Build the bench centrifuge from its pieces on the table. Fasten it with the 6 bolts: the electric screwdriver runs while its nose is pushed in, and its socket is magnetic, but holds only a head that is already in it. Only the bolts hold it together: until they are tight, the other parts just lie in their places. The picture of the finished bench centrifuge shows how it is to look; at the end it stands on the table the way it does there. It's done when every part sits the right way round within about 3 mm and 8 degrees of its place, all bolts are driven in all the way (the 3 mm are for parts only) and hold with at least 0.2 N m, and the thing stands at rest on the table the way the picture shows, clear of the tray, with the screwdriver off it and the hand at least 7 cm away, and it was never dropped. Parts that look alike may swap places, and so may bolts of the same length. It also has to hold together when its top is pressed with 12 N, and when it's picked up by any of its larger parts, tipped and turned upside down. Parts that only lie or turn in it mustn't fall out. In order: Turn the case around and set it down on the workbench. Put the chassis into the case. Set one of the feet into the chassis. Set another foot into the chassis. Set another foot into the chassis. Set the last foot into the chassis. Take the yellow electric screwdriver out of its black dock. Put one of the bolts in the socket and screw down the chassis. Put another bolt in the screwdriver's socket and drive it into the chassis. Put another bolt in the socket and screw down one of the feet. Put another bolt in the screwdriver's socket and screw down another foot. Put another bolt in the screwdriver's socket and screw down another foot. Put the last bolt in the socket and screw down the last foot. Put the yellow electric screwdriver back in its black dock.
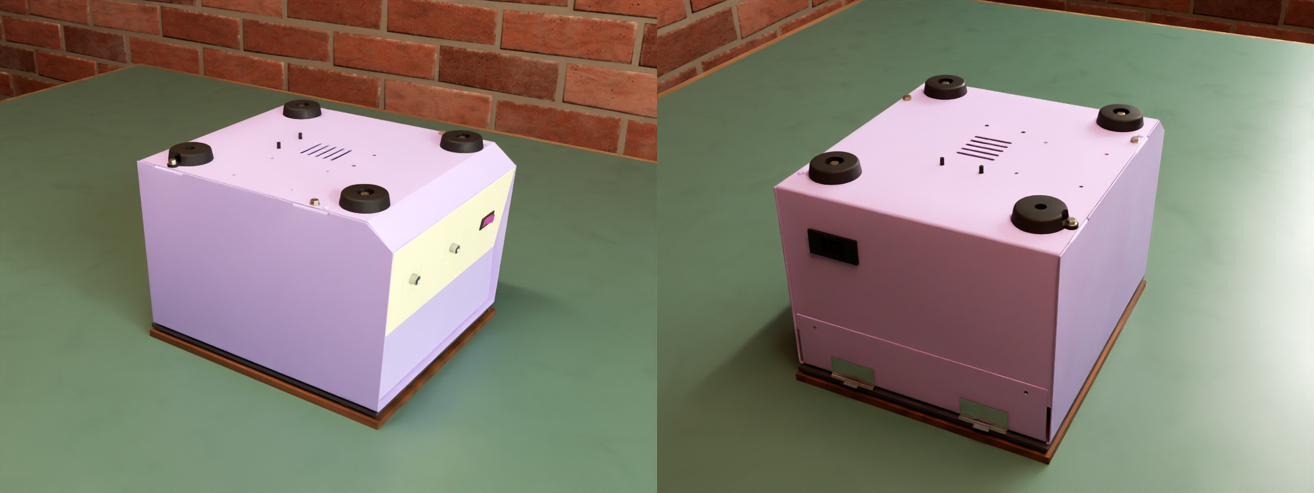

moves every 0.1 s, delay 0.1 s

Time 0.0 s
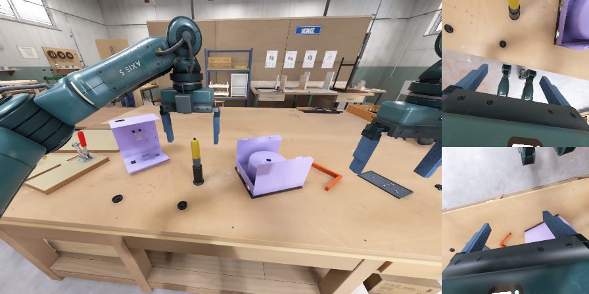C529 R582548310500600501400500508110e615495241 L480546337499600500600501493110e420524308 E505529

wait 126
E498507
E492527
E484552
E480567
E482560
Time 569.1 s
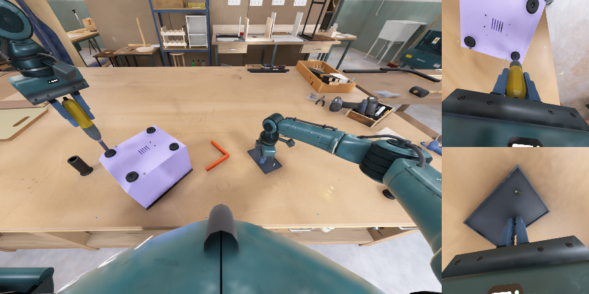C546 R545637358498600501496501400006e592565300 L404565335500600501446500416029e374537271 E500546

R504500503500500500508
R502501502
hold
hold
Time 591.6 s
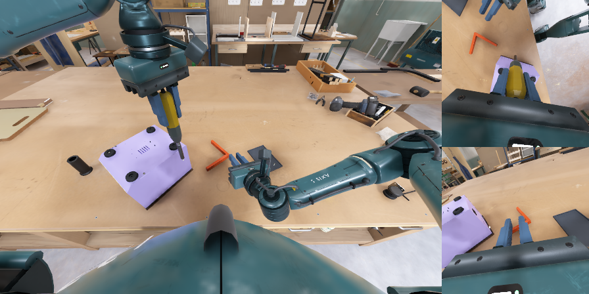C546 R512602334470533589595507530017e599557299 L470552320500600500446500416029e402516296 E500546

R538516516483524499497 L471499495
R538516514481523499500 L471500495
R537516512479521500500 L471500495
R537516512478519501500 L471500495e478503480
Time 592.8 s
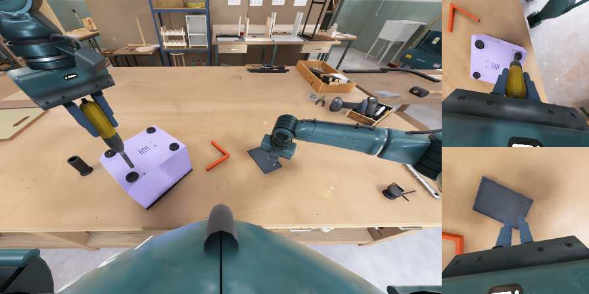C546 R553624348509598519588501453016e607553294 L436554313500600500446500416029e377523273 E500546

R511514502484503509500 L491503498
R506508500491502506500 L495501498
hold
R500500500500500500500
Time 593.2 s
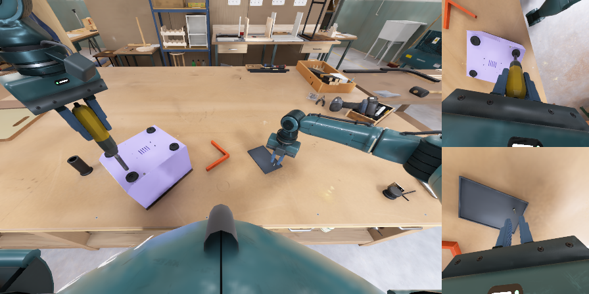C546 R557629349498600499586501449016e606556294 L433556312500600500446500416029e375525269 E500546

R500500500 L500499500
hold
hold
hold
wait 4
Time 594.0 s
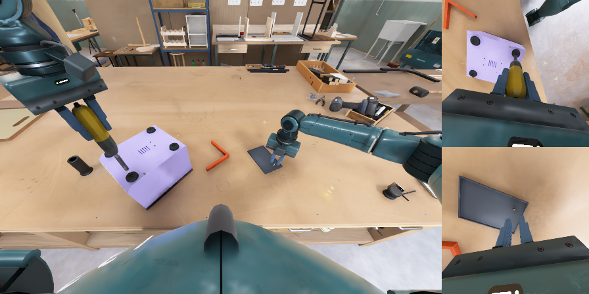C546 R557629349499600499586501449016e606556294 L433556312500600500446500416029e375525269 E500546

hold
L500500500
L500501500
L500503499
L500505499
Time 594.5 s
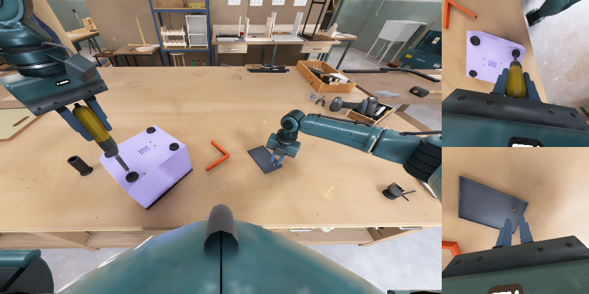C546 R557629349499600499586501449016e606556294 L433556312500600500446500416029e375525269 E500546

L500505499
L500505499
L500505499
L500504500
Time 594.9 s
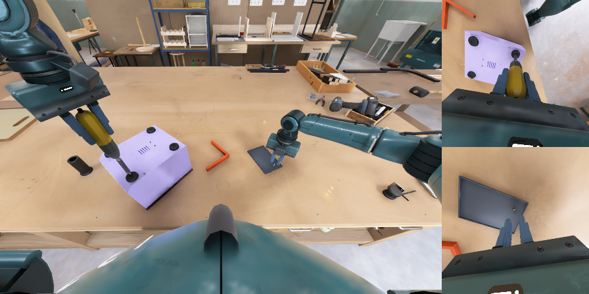C546 R557629349499600499586501449016e606556294 L433559312500600500446500416029e375526269 E500546

L500503500
L501503499
L501502499
L500501500
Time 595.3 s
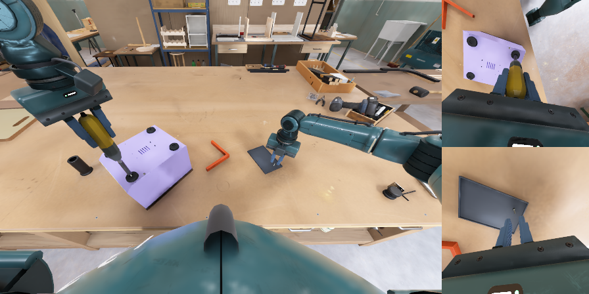C546 R557629349499600499586501449016e606556294 L433561312500600500446500416029e374527268 E500546

L500501500
L500501500
L500502500
L500503501
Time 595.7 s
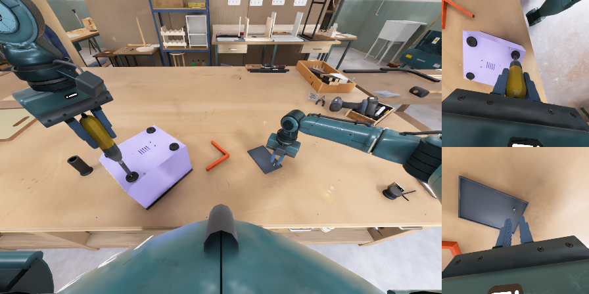C546 R557629349499600499586501449016e606556294 L433561312500600500446500416029e374527268 E500546

L500499500
hold
hold
hold
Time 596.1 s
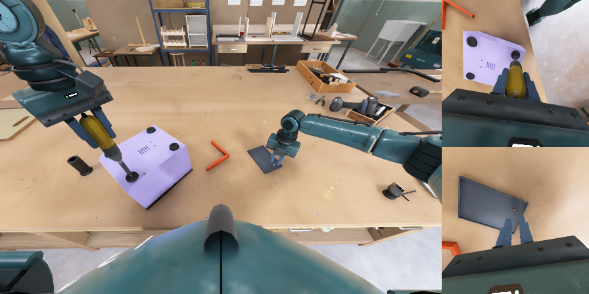C546 R557629349499600499586501449016e606556294 L433561312500600500446500416029e374527268 E500546

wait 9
L500500499
L499500497
L500501497
L502501499
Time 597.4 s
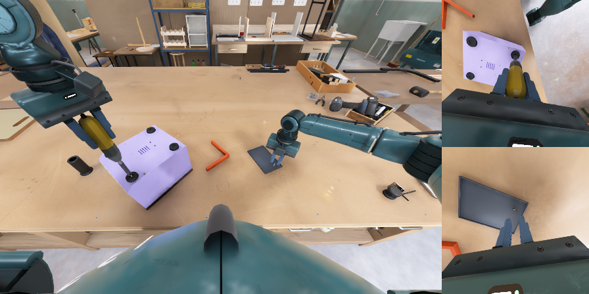C546 R557629349499600499586501449016e606556294 L433561311500600501446501416029e374527268 E500546

L503500502
L501500504
L498500503
L496500500
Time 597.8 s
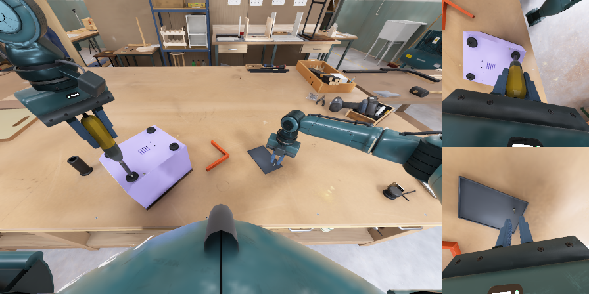C546 R557629349499600499586501449016e606556294 L433561312500600500446500416029e374527269 E500546

L497500497
L500500496
L503500498
L504500502
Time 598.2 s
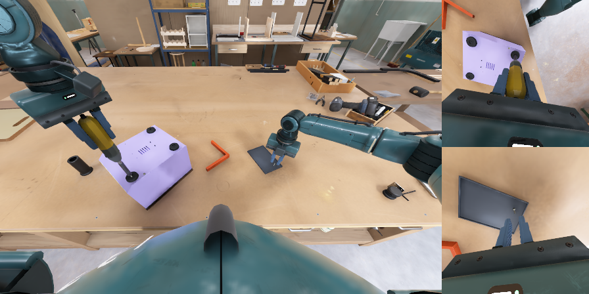C546 R557629349499600499586501449016e606556294 L433561311500600501446501416029e374527268 E500546

L502500503
L499500502
L497500501
L498499501
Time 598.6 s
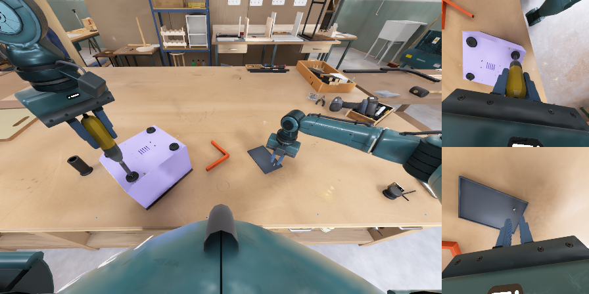C546 R557629349499600499586501449016e606556294 L433562312500600500446500416029e374527269 E500546

hold
hold
hold
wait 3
L500501500
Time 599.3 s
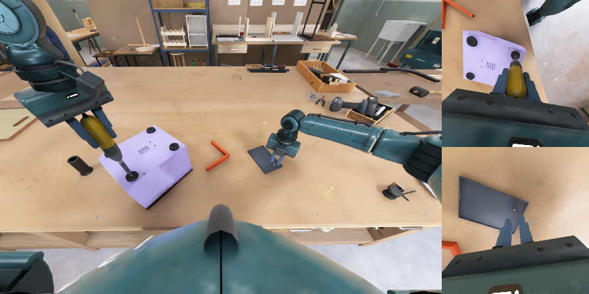C546 R557629349499600499586501449016e606556294 L433561312500600500446500416029e374527269 E500546

L500503500
hold
L500501500
hold
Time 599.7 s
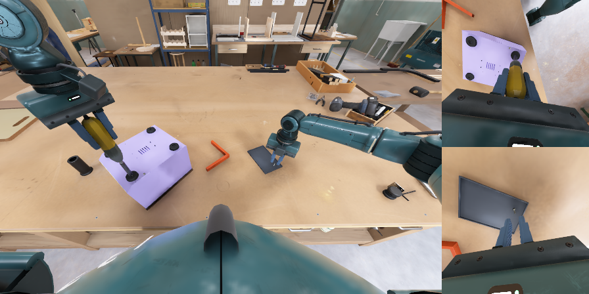C546 R557629349499600499586501449016e606556294 L433563312500600500446500416029e374528268 E500546

L499499499
L500499498
hold
L502499499
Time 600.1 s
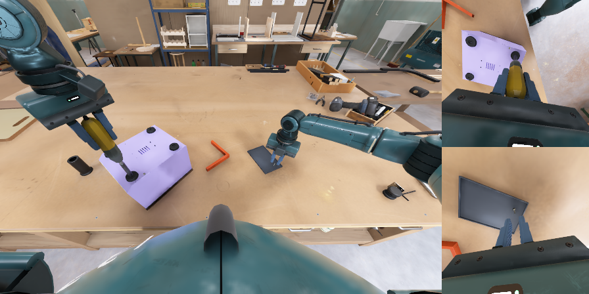C546 R557629349499600499586501449016e606556294 L433563312500600501446501416029e374528268 E500546

L502499500
L501500501
L499500502
L498500501
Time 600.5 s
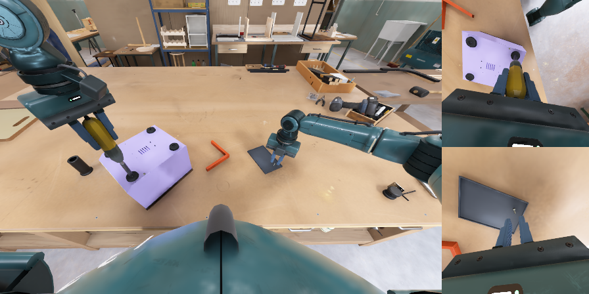C546 R557629349499600499586501449016e606556294 L433563312500600500446500416029e374528269 E500546

L498500499
L499500498
L501499498
L503499499
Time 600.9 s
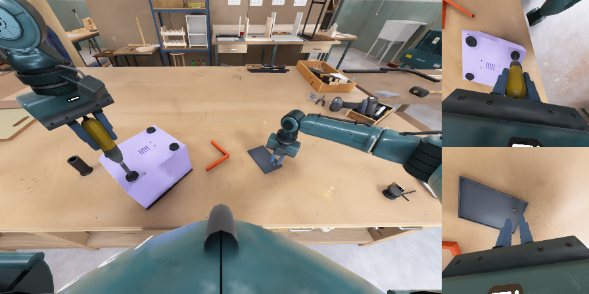C546 R557629349499600499586501449016e606556294 L432563312500600501446501416029e374528268 E500546

L503499501
L501499501
L499499501
L498500500
